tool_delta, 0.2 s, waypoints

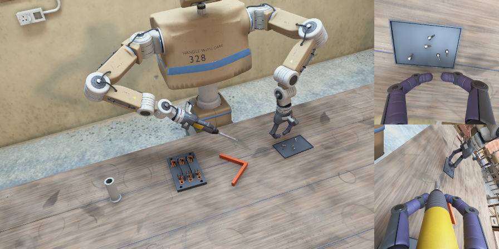R 0 892 1108, 81 59 4, 46 -60 -65, 26, tips 0 -22 146, 0 21 146. L 307 986 1130, 0 100 0, -87 0 -49, 14, tips 0 16 130, 0 -15 130. Base. Camera 1025, -7 61 79, 99 12 0

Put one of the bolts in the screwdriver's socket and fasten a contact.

R482525455525489473486t500522491i500468485 L519469499500500540499t500500500i500500500 B500500500
